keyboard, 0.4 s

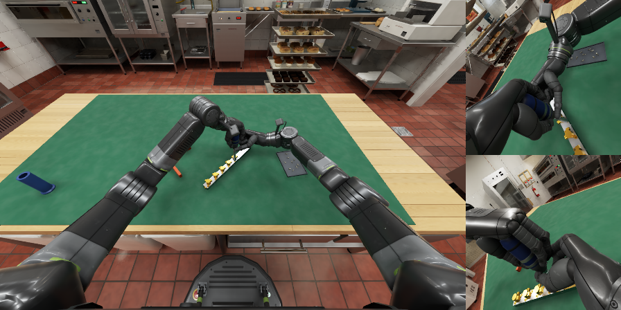R 8 476 456, -82 31 -48, -50 0 87, 6, tips 15 31 124, 16 61 125, 7 45 63, -10 43 56, -22 42 51. L 8 450 455, 3 100 1, -71 3 -71, 25, tips 16 -25 124, 24 -65 125, 7 -66 125, -10 -43 56, -22 -41 51. Base. Head 0 46. Camera 592, 0 76 65, 100 0 0

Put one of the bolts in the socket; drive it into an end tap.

R> f2 x6 L> f7 x15
